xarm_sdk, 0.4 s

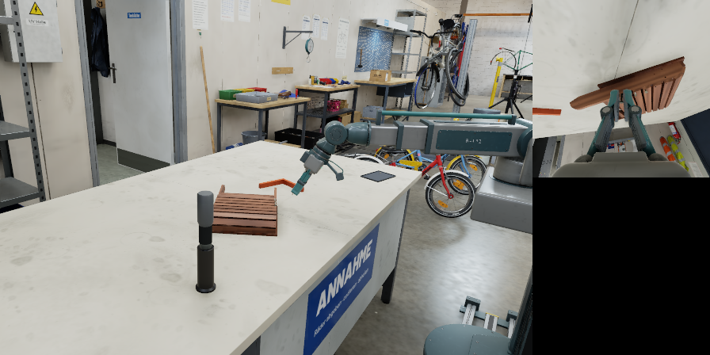R 661 345 99, 41 26 -88, -29 95 14, 6. Base. Camera 84 1434 540, 51 -80 -31, -83 -55 4
arm.set_servo_cartesian([661.3, 344.9, 98.8, 170.8, 27.4, -167.3])
arm.set_gripper_position(54)
base.move(0.0, 0.0, 0.0)

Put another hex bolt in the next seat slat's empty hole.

arm.set_servo_cartesian([669.5, 428.9, 93.2, 179.9, 30.7, -148.8])
arm.set_gripper_position(32)
